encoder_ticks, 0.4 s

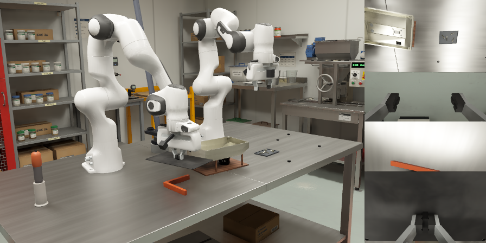R joints 1 3 13 153 -2 25 -86, 468 -257 883, 0 0 -100, -98 -21 0, 8. L joints 10 -11 7 127 2 65 16, 526 215 1124, 0 0 -100, 0 100 0, 80. Camera 1541 -1150 1297, -75 64 -19, 65 76 -3
2055,2083,2199,3783,2021,2329,1071,8,2158,1917,2131,3488,2066,2786,2231,80

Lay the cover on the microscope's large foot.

2127,2055,2279,3752,2046,2385,939,0,2158,1917,2131,3489,2066,2785,2231,80
